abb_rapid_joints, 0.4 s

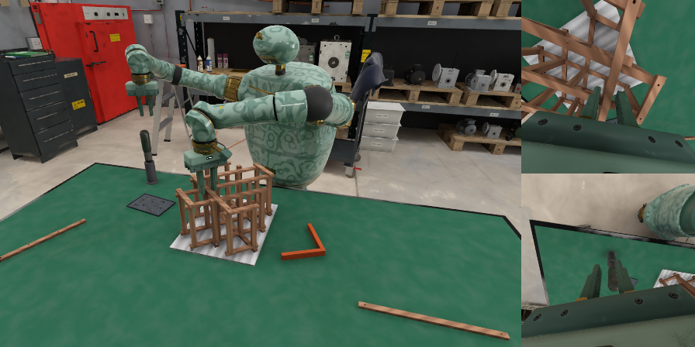R joints 125 77 -88 107 -134 143 -72, 438 -421 272, 0 0 -100, -74 67 0, 25. L joints 123 17 -112 82 139 -94 161, 566 80 176, 0 0 -100, 96 -27 0, 27. Torso joints 220. Base. Camera 1060 678 628, -69 -56 -47, -64 77 2
T_ROB_R: MoveAbsJ [124.6,77.0,-87.6,106.9,-134.3,142.8,-71.9], vmax, fine, tool0;
T_ROB_R: g_MoveTo 25.5;
T_ROB_L: MoveAbsJ [123.5,17.4,-111.5,81.8,139.5,-93.5,161.3], vmax, fine, tool0;
T_ROB_L: g_MoveTo 27.4;
Set_torso [220.4];
Set_base [0.0,0.0,0.0];

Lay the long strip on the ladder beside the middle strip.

T_ROB_L: MoveAbsJ [124.1,17.4,-111.4,81.7,140.4,-94.2,161.5], vmax, fine, tool0;
T_ROB_L: g_MoveTo 26.4;
